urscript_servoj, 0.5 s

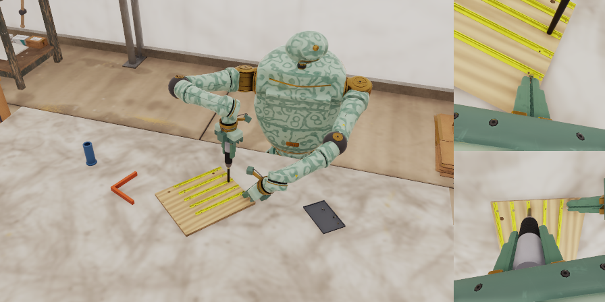R joints 119 52 -90 113 -119 118 -124, 493 -231 165, 0 1 -100, 56 83 0, 31. L joints 92 -8 -84 38 142 -88 125, 567 -144 27, -32 -59 -74, -87 48 0, 2. Torso joints 175. Base. Camera 1832 58 1240, -77 -17 -61, -22 98 0
servoj([2.0773, 0.9083, -1.5702, 1.9716, -2.0689, 2.0543, -2.1686]) # right
rq_move(184) # right
servoj([1.6091, -0.1478, -1.4583, 0.6594, 2.4823, -1.5274, 2.1765]) # left
rq_move(251) # left
set_torso([0.175])
set_base([0.000, 0.000, 0.0000])

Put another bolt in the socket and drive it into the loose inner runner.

servoj([2.0948, 0.9034, -1.5699, 1.9610, -2.0603, 2.0713, -2.1821]) # right
rq_move(207) # right
servoj([1.6061, -0.1502, -1.4628, 0.6569, 2.4772, -1.5280, 2.1751]) # left
rq_move(255) # left
set_base([0.000, 0.000, 0.0002])
